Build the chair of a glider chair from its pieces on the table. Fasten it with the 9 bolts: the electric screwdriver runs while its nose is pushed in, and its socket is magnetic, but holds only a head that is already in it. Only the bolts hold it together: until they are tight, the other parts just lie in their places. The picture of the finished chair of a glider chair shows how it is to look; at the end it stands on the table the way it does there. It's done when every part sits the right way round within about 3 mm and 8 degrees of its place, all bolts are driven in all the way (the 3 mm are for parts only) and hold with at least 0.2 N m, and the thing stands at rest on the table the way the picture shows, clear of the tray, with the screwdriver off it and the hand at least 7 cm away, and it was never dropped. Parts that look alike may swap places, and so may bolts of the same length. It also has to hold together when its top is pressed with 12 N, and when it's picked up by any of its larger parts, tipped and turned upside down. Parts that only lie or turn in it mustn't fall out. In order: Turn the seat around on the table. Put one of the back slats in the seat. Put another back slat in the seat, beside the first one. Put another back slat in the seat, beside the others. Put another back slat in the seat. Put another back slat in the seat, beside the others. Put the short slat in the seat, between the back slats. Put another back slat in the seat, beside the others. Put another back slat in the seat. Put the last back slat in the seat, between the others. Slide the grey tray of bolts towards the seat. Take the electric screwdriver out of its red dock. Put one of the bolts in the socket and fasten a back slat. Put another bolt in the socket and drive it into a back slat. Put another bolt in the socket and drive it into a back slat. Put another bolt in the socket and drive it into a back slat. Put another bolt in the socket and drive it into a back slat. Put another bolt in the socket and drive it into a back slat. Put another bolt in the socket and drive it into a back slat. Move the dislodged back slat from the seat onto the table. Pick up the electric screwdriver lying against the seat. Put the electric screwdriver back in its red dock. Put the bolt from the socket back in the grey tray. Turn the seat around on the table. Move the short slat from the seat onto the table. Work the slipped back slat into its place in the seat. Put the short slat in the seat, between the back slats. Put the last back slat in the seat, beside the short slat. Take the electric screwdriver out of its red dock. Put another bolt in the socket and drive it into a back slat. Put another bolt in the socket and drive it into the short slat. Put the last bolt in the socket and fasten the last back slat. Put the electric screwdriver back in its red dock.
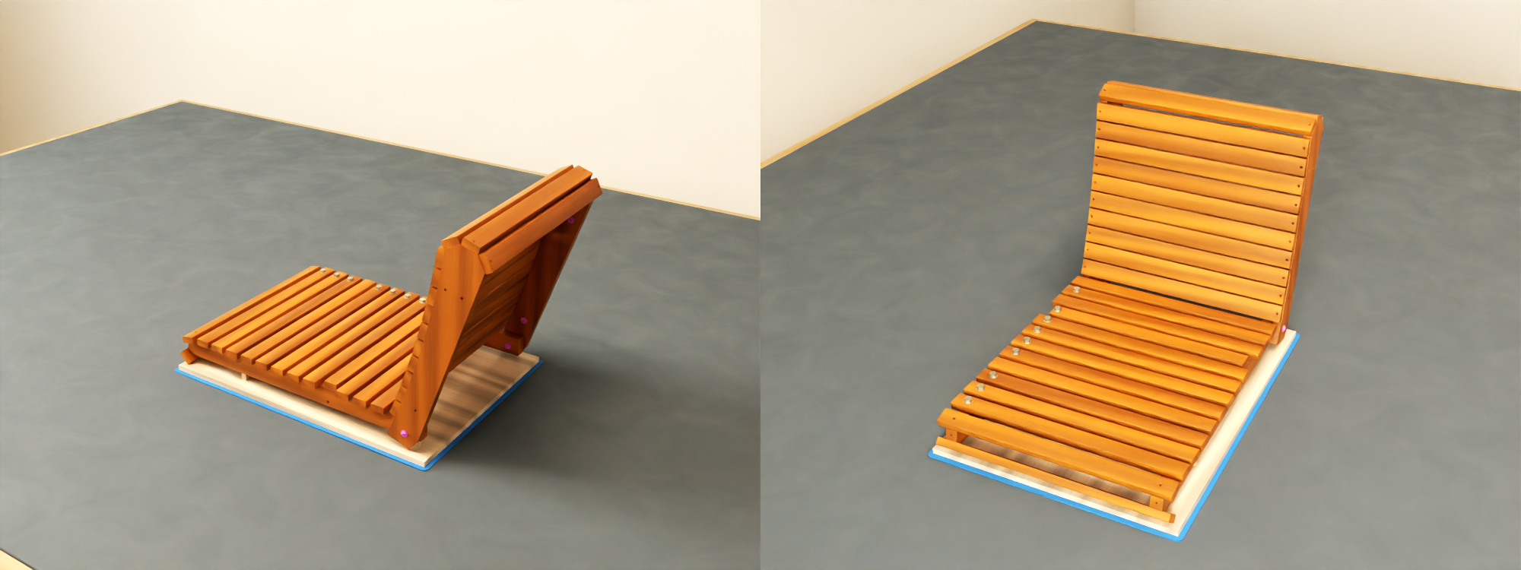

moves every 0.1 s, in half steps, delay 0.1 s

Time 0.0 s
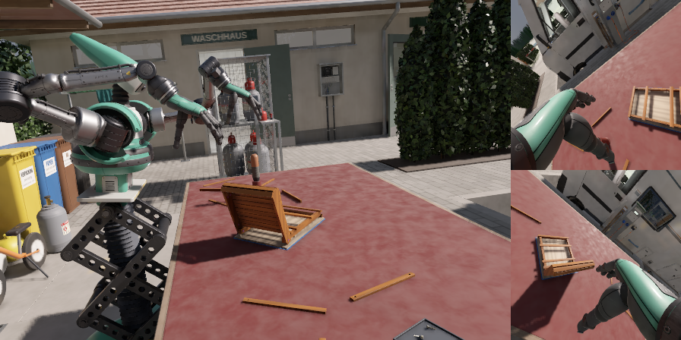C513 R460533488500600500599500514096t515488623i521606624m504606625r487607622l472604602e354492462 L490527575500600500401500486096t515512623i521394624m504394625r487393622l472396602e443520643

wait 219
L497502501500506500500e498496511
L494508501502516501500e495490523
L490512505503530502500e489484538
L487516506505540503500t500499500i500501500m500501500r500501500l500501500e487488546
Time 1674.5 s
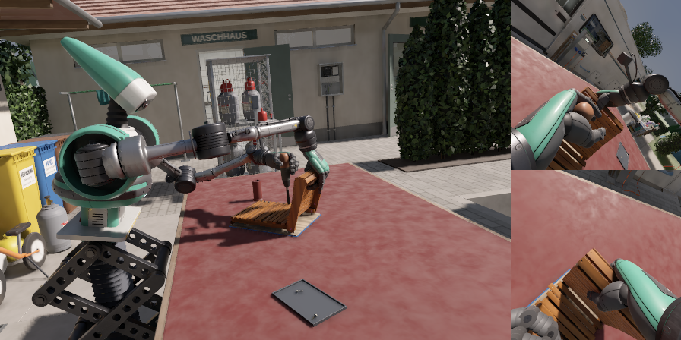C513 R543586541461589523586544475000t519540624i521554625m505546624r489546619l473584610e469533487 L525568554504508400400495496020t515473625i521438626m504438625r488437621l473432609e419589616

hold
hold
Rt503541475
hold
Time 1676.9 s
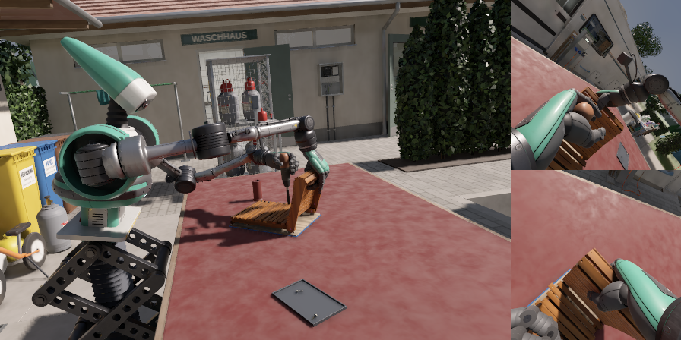C513 R543586541461589523586544475000t519540624i520554625m505546624r489546619l473584610e469533487 L525568554504508400400495496020t515473625i521438626m504438625r488437621l473432609e419589616

hold
hold
hold
hold
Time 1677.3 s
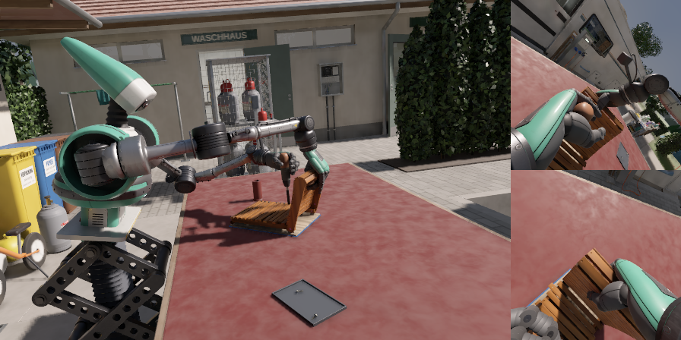C513 R543586541461589523586544475000t519540624i520554625m505546624r489546619l473584610e469533487 L525568554504508400400495496020t515473625i521438626m504438625r488437621l473432609e419589616

hold
Ri499475487
hold
hold
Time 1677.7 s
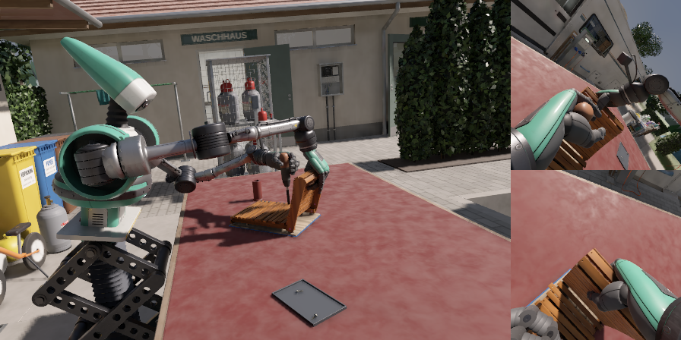C513 R543586541461589523586544475000t519540624i520553625m505546624r489546619l473584610e469533487 L525568554504508400400495496020t515473625i521438626m504438625r488437621l472432609e419589616

hold
hold
Ri499474486
hold
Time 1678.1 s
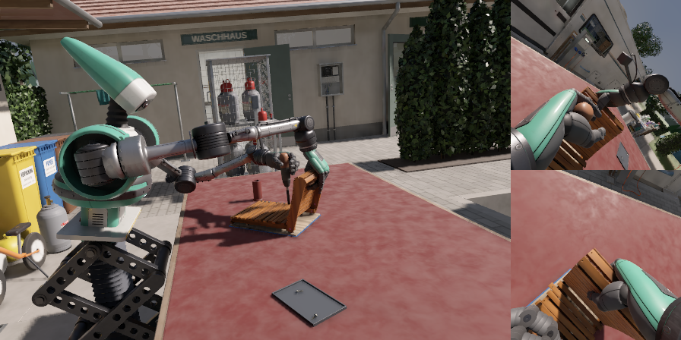C513 R543586540461589523586544475000t519540624i520554625m505546624r489546619l473584610e469533487 L525568554504508400400495496020t515473625i521438626m504438625r488437621l472432609e419589616

hold
hold
hold
hold
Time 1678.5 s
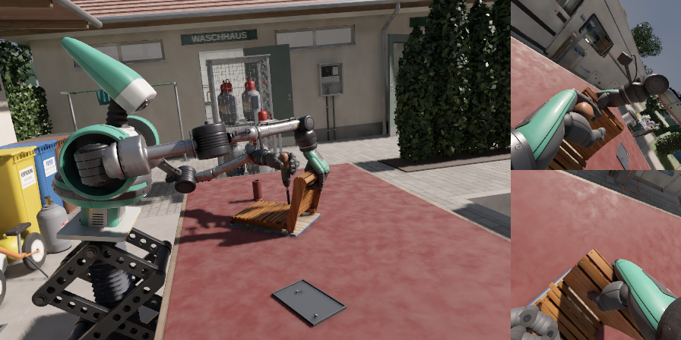C513 R543586540461589523586544475000t519540624i520554625m505546624r489546619l473584610e469533487 L525568554504508400400495496020t515473625i521438626m504438625r488437621l472432609e419589616

hold
hold
hold
hold
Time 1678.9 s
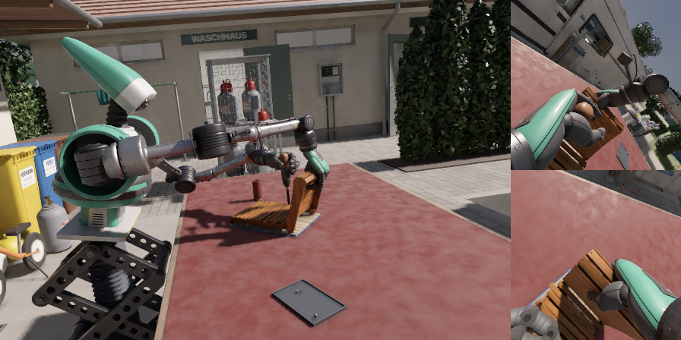C513 R543586540461589523586544475000t519540624i520554625m505546624r489546619l473584610e469533487 L525568554504508400400495496020t515473625i521438626m504438625r488437621l472432609e419589616

hold
Ri499473486
hold
hold
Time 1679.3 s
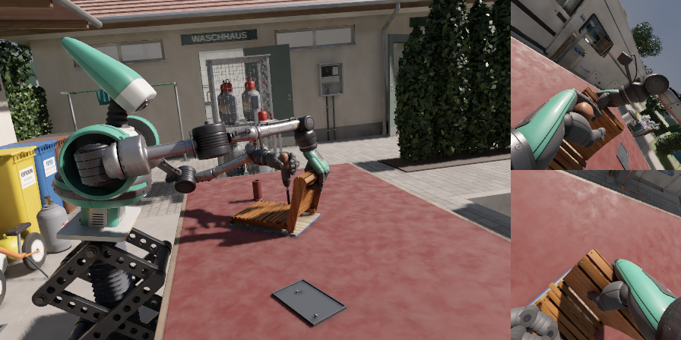C513 R543586541461589523586544475000t519540624i520554625m505546624r489546619l473584610e469533487 L525568554504508400400495496020t515473625i521438626m504438625r488437621l472432609e419589616

hold
hold
hold
Rt504540476
